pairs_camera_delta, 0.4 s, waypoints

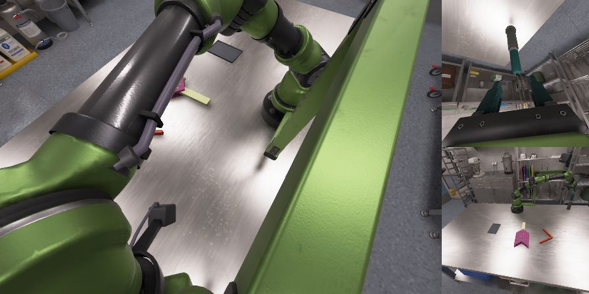R -57 237 171, 12 89 44, 98 -17 8, 58. Camera 1282, 0 -40 -92

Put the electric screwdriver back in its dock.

position x=-30 y=-73 z=+30 rotation rx=+0.0 ry=+0.0 rz=-0.1
